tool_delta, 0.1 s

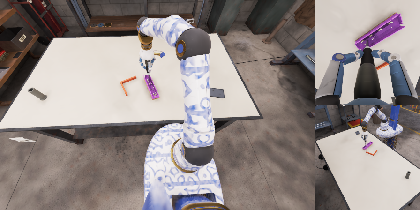R -59 544 575, -1 100 1, -69 0 -73, 23, tips 0 -19 146, 16 10 146, -17 10 146. Base. Camera 700, 0 88 48, 100 0 0

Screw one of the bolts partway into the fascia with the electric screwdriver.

R500500503500500500485t499523487i474484483m527481480 B500500500
